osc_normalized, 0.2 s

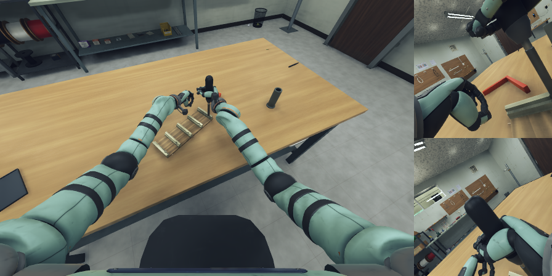R 673 36 171, 45 89 -9, 89 -45 -4, 0, tips 12 35 100, 17 32 101, 3 25 97. L 717 78 55, 32 -38 -87, -87 25 -43, 0, tips 15 -35 90, 16 -44 91, 5 -36 58. Base. Head 0 48. Camera 147 0 579, 55 0 -83, 0 -100 0

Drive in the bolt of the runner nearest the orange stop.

[0.009, -0.010, 0.004, 0.000, 0.000, 0.000, 1.00, 0.000, 0.000, 0.000, 0.000, 0.000, 0.000, 0.000, 0.000, 0.000, 0.000, 0.000, 0.000, 0.000, 0.000, 0.000, 1.00, 0.000, 0.000, 0.000, 0.000, 0.000, 0.000, 0.000, 0.000, 0.000, 0.000, 0.000, 0.000, 0.000, 0.000]
